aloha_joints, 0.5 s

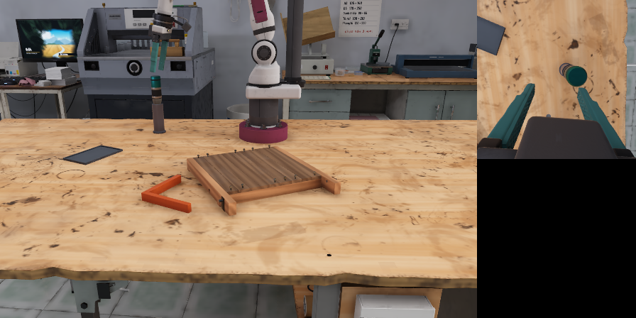R joints 93 5 114 -16 57 -8, -22 -365 239, -2 -21 -98, -99 16 -1, 62. Camera 1349 -32 384, -94 -4 -33, -4 100 -1
[1.624, 0.087, 1.992, -0.282, 0.994, -0.145, 0.78]

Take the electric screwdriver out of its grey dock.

[1.721, 0.175, 1.927, -0.260, 0.969, -0.235, 0.78]
